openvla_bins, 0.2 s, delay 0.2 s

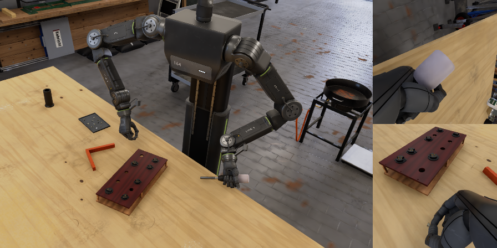R -233 63 1606, 49 64 59, -30 76 -58, 0, tips 15 33 90, 16 43 92, 5 37 58, -9 35 52, -18 34 46. L 182 245 1351, -22 45 -86, -30 -87 -38, 0, tips 30 -55 86, 17 -30 59, 5 -29 59, -8 -25 56, -18 -24 54. Base. Camera 1787, 8 -82 -57

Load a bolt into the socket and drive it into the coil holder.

154 135 106 125 122 129 0 128 128 128 128 128 128 128 128 128 128 128 128 128 128 128 127 129 128 128 128 128 0 128 128 128 128 128 128 128 128 128 128 128 128 128 128 128 128 128 128
